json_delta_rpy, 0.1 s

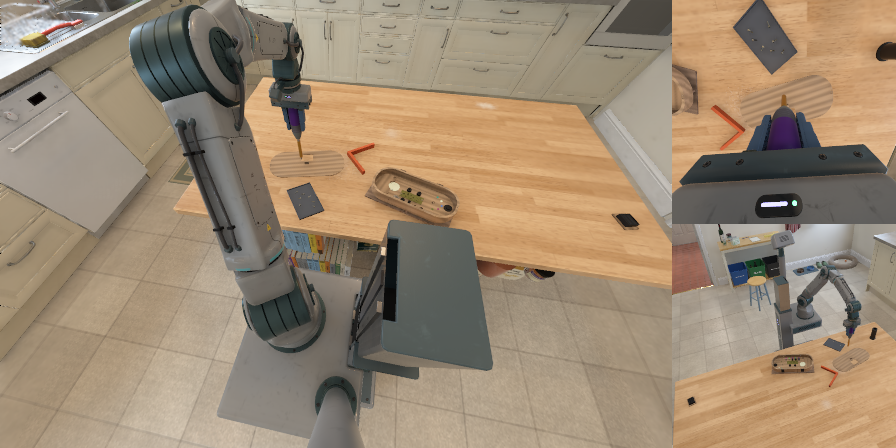R 175 -537 221, 0 -1 -100, 100 1 0, 34. Base. Head -80 58. Camera -65 82 667, 9 -52 -85, -99 -17 0

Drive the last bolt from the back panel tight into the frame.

{"arm": {"position": {"x": -23.6, "y": 4.8, "z": -0.1}, "grip": 0.22}}
